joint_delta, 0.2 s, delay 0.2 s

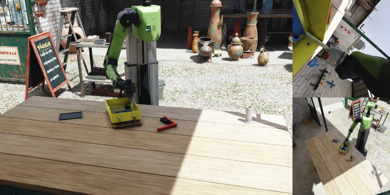R joints -7 22 90 15 -65, 561 -318 966, 85 -52 7, 51 85 11, 0, tips 36 65 102, 19 34 73, 5 33 72, -9 31 66. Torso joints 793. Base. Camera 2179 -751 1590, -88 30 -37, 34 94 -3

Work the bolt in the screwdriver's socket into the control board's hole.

R493500445586495500t497509495i502511482m500511483r500511480 T499 B500500500
